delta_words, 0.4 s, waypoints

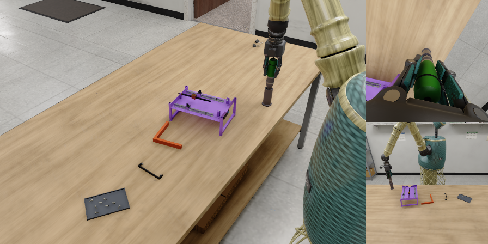R 385 765 1369, 1 100 -1, 88 -1 -47, 35. Base. Camera 946, -2 61 79, 100 3 0

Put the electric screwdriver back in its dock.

R left 1 down 2 tipaway 0 close 10 B500500500
